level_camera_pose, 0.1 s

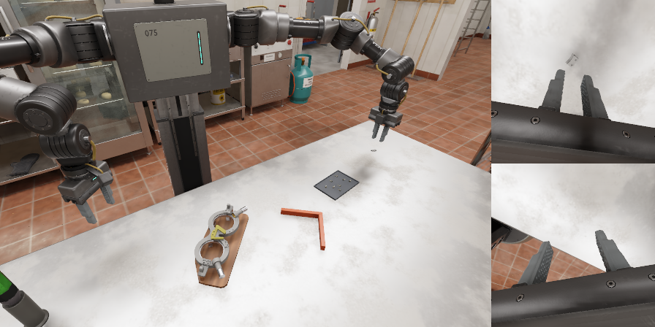R -388 491 476, 0 100 0, -25 0 -97, 61. L 555 569 952, 0 100 -1, 59 -1 -80, 24. Base. Camera 642, -1 59 81, 100 2 0
R403623369500600500475500403061 L639642488500600499559499420024 B500500500

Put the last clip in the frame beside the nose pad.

L638643488501600493567494426031
